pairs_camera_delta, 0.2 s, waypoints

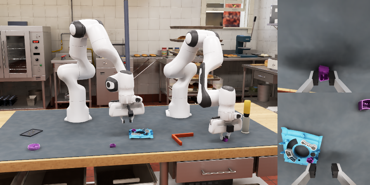R -67 161 1745, 2 98 20, -97 7 -25, 31. L 483 251 1711, 0 98 20, 93 -7 36, 19. Camera 612, 0 -98 -20

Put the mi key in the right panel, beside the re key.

R: position x=-8 y=+0 z=-16 rotation rx=-0.4 ry=-8.9 rz=-1.5 | L: position x=+0 y=+0 z=+0 rotation rx=-0.1 ry=+0.0 rz=-0.1 grip=-19
